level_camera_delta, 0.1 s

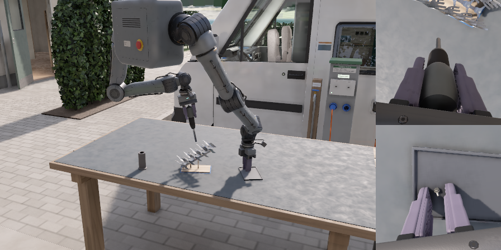R 305 805 1708, 0 100 0, 32 0 -95, 20. L 9 546 1824, 19 98 2, -97 19 -14, 37. Base. Camera 820, 0 31 95, 100 1 0

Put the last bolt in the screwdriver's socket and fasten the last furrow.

R501500500500500500501 L507532536499490509463 B500500500
